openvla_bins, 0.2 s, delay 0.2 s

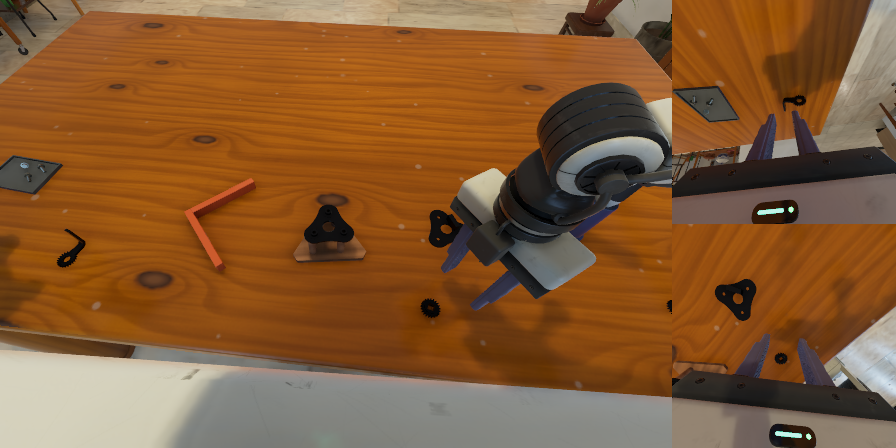R 185 83 433, 0 55 84, 48 73 -48, 52. L -627 -4 464, -61 38 70, -11 83 -54, 30. Base. Head 4 57. Camera 452, 0 -55 -84

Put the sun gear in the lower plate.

110 139 127 128 128 128 77 128 128 128 128 128 128 60 128 128 128 128 128
